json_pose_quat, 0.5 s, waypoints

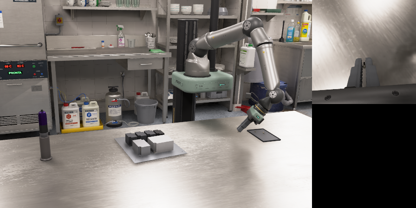R 519 6 44, -29 -56 -78, -88 47 -1, 6. Base. Camera 1750 -854 595, -90 31 -29, 32 95 2
{"arm": {"position": [0.519, 0.006, 0.044], "rotation": [0.284, 0.484, -0.809, 0.174], "gripper": 0.006}, "base": [0.000, 0.000, 0.000]}

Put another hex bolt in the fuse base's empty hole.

{"arm": {"position": [0.480, -0.093, 0.054], "rotation": [0.137, 0.272, -0.952, 0.041], "gripper": 0.000}}
